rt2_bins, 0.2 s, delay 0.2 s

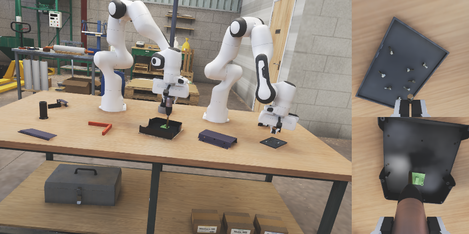R 384 30 180, -1 0 -100, -23 -97 0, 37. L 390 636 68, -2 -9 -100, -25 -96 9, 2. Camera 1781 46 527, -95 2 -30, -1 99 10

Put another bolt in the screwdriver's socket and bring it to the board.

0 128 128 127 128 128 128 169 134 95 139 114 124 94 240
